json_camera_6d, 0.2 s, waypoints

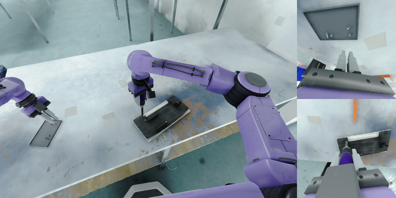R -32 2 608, -2 60 80, 79 -49 38, 37. L -481 104 663, 39 71 58, 37 -70 61, 11. Base. Camera 658, 0 -62 -78
{"right": {"position": [-0.032, 0.002, 0.608], "rotation": [-0.615, -0.637, 0.465, 0.789, -0.485, 0.378], "gripper": 0.037}, "left": {"position": [-0.481, 0.104, 0.663], "rotation": [-0.844, 0.026, 0.535, 0.366, -0.701, 0.612], "gripper": 0.011}, "base": [0.000, 0.000, 0.000]}

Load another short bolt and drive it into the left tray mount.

{"right": {"position": [-0.032, 0.001, 0.607], "rotation": [-0.615, -0.638, 0.464, 0.789, -0.485, 0.379], "gripper": 0.001}, "left": {"position": [-0.501, 0.115, 0.680], "rotation": [-0.772, -0.165, 0.614, 0.551, -0.655, 0.517], "gripper": 0.011}, "base": [0.000, 0.000, 0.000]}
